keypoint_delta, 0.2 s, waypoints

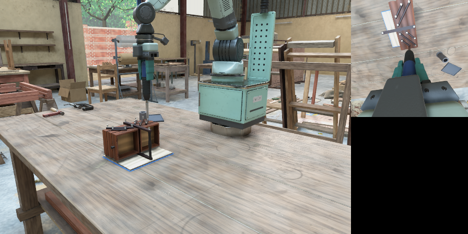R -112 102 986, 0 100 0, -72 0 70, 31. Camera 389, 0 26 97, 100 1 0

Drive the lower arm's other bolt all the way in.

R498494492477500522521500479
